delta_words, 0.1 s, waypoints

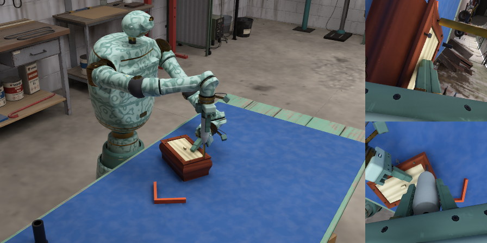R 117 832 1586, 1 100 0, 27 0 -96, 37. L 71 981 1647, -57 40 -71, -25 -92 -32, 0. Base. Camera 1087, 1 45 89, 100 -2 0

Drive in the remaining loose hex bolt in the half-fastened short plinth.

R down 4 tipnear 1 close 10 L down 3 tipaway 1 B500500500
